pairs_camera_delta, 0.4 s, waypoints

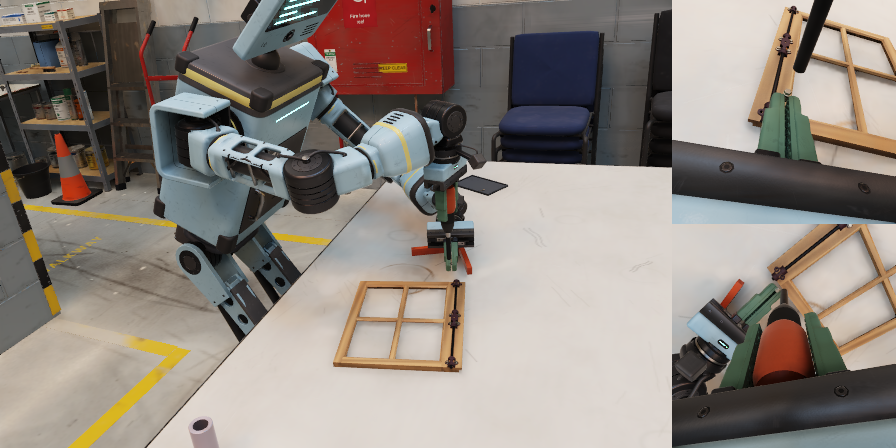R 244 -28 1322, 12 90 42, -58 41 -71, 38. L 268 95 1404, -11 71 -69, -98 3 19, 2. Base. Camera 755, -11 -90 -42

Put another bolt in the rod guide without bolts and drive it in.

R: position x=+0 y=+0 z=-1 grip=-38 | L: position x=-2 y=+7 z=-10 rotation rx=+0.1 ry=-0.1 rz=-0.1 grip=+1 | base forward=+0 left=+0 turn_left=+0.0
